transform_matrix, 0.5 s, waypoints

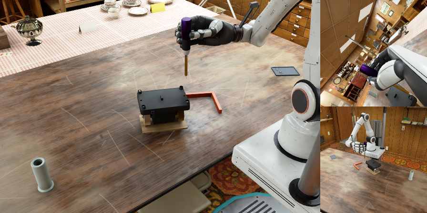R 490 133 334, -23 97 9, 97 23 3, 28, tips 21 44 176, 30 94 177, 6 92 177, -18 90 173, -39 92 155. Camera -271 785 766, 66 -46 -60, -58 -82 0
matrix: -0.014 0.973 -0.231 0.490 -0.091 0.229 0.969 0.133 0.996 0.034 0.085 0.334; gripper: 0.028; thumb: 0.021 0.044 0.176; index: 0.030 0.094 0.177; middle: 0.006 0.092 0.177; ring: -0.018 0.090 0.173; little: -0.039 0.092 0.155

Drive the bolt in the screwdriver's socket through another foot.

matrix: 0.012 0.965 -0.261 0.489 -0.149 0.260 0.954 0.145 0.989 0.027 0.147 0.322; gripper: 0.013; thumb: 0.022 0.076 0.164; index: 0.029 0.076 0.173; middle: 0.006 0.083 0.174; ring: -0.017 0.084 0.171
